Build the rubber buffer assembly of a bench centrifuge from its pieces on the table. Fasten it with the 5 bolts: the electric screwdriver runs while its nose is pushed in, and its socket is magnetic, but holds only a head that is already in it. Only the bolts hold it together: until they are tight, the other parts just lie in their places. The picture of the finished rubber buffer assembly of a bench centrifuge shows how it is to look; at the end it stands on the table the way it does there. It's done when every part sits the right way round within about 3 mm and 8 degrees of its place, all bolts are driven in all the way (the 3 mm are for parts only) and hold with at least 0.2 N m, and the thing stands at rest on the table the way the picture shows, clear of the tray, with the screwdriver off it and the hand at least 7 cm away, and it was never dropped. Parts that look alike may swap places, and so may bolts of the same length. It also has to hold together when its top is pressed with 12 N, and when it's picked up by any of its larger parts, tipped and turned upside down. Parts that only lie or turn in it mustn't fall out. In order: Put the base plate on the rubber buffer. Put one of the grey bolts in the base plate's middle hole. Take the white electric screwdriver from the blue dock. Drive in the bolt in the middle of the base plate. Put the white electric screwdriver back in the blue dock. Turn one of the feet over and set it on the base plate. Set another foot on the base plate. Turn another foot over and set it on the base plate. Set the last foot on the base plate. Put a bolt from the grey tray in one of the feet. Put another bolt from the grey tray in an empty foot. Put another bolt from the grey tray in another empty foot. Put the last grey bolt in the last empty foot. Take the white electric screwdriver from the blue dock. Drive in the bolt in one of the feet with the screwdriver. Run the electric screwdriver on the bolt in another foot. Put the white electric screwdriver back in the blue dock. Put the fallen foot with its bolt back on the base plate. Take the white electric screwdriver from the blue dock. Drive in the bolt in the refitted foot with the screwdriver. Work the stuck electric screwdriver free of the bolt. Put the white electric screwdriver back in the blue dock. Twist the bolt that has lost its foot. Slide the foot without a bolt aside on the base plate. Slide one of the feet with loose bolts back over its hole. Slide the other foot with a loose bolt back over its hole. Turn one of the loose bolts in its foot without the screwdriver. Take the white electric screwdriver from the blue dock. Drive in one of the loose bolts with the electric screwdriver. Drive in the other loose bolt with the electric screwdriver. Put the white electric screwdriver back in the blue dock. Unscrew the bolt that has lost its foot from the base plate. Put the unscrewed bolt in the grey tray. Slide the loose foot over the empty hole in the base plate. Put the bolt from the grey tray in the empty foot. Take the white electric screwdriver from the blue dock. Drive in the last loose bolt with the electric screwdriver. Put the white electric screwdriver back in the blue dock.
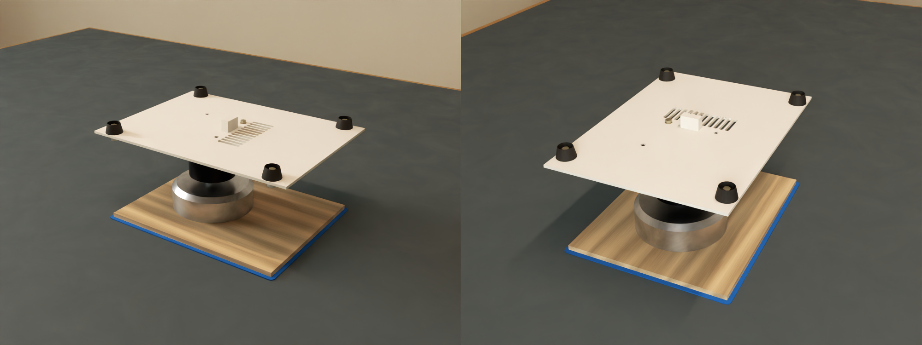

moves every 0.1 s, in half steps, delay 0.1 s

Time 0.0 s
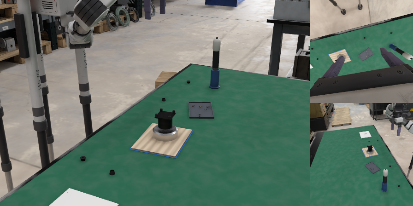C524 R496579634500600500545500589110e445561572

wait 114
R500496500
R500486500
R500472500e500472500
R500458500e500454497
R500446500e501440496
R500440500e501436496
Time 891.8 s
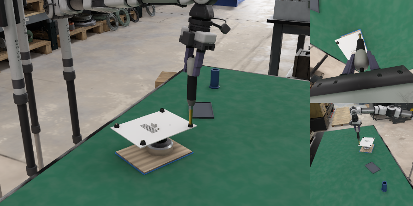C524 R524601528485598491554501416034e456553582

hold
hold
hold
hold
hold
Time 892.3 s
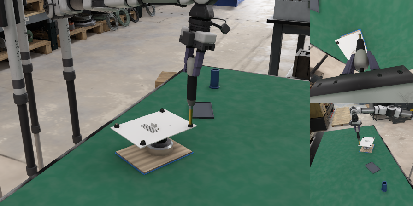C524 R524601528485598491554501416034e456553582

hold
hold
hold
hold
hold
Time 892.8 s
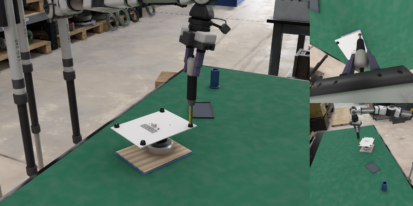C524 R524601528485598491554501416034e456553582

hold
hold
hold
hold
hold
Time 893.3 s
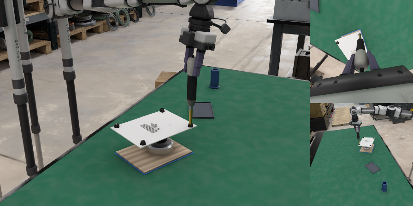C524 R524601528485598491554501416034e456553582

hold
hold
hold
hold
hold
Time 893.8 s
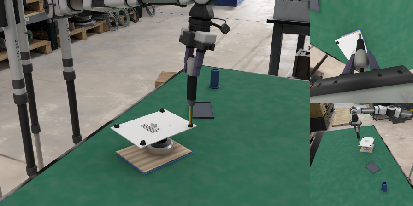C524 R524601528484598491554501416034e456553582

hold
hold
hold
hold
hold
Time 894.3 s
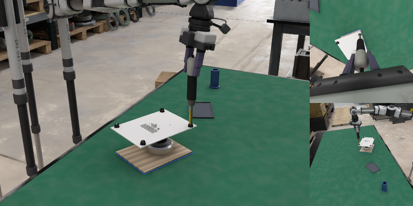C524 R524601528485598491554501416034e456553582

hold
hold
hold
hold
hold
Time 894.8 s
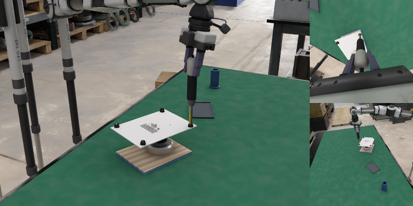C524 R524601528485598491554501416034e456553582

hold
hold
hold
hold
hold
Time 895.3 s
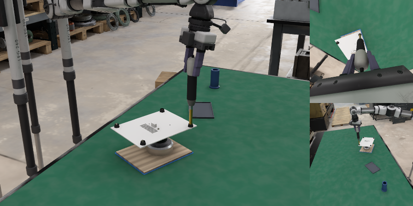C524 R524601528484598491554501416034e456553582

hold
R499496502
hold
R498494503
hold
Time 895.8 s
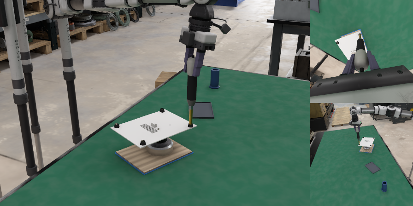C524 R524601528484598491554501416034e457553582

R496492502
hold
R499496502500500500500
R498496503502500501500
hold
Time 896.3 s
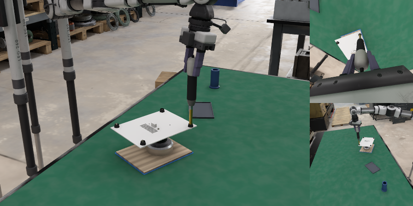C524 R524601528485598491554501416034e456553582

hold
hold
hold
hold
hold
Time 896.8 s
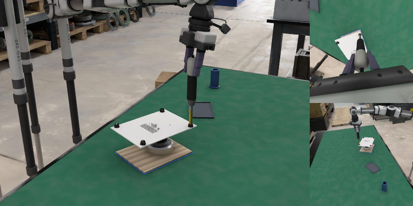C524 R524601528484598491554501416034e456553582

hold
hold
hold
hold
hold
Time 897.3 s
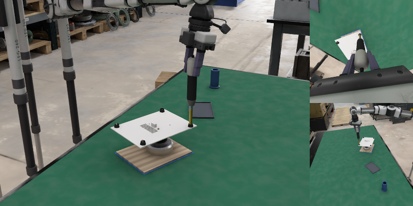C524 R524601528484598491554501416034e457553582

hold
hold
hold
hold
hold
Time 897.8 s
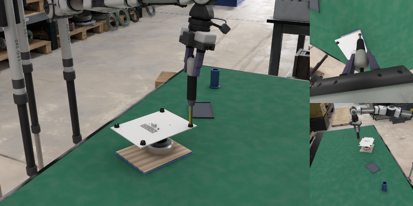C524 R524601528485598491554501416034e456553582

hold
hold
hold
hold
hold
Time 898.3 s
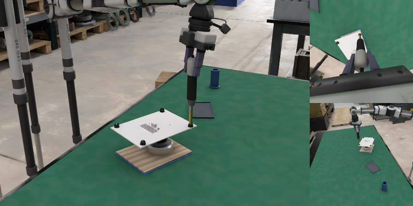C524 R524601528484598491554501416034e456553582

hold
hold
hold
hold
hold
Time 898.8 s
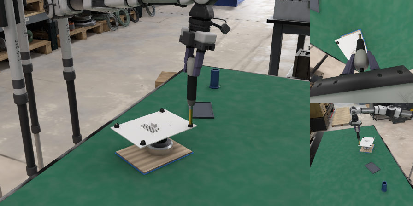C524 R524601528484598491554501416034e457553582

hold
hold
hold
hold
hold
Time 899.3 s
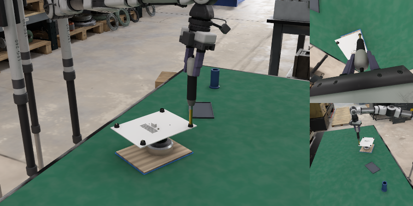C524 R524601528484598491554501416034e456553582

hold
hold
hold
hold
hold
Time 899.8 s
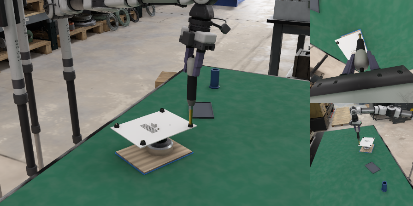C524 R524601528484598491554501416034e457553582

hold
hold
hold
hold
hold
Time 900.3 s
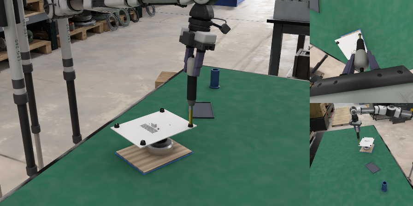C524 R524601528484598491554501416034e456553582

hold
hold
hold
hold
hold
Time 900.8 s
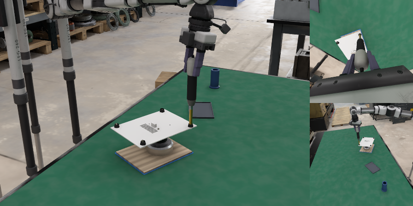C524 R524601528485598491554501416034e457553582

hold
hold
hold
hold
hold
